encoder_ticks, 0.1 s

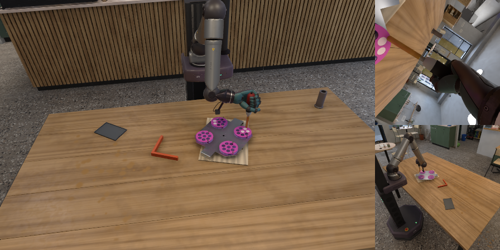R joints -5 46 -7 113 -80 -81 -64, 519 211 178, 75 63 -17, -65 76 -5, 0, tips 36 62 103, 19 35 72, 5 34 71, -9 31 65, -22 30 61. Torso joints 665. Base. Camera 1455 -187 877, -78 5 -62, 10 99 -4
1988,2577,1969,3331,1139,1126,1315,0,36,62,103,19,35,72,5,34,71,-9,31,65,-22,30,61,665,0,0,2048

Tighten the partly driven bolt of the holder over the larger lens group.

1991,2576,1969,3334,1141,1121,1307,0,35,64,102,20,47,56,6,43,58,-10,41,51,-20,40,50,665,0,0,2048
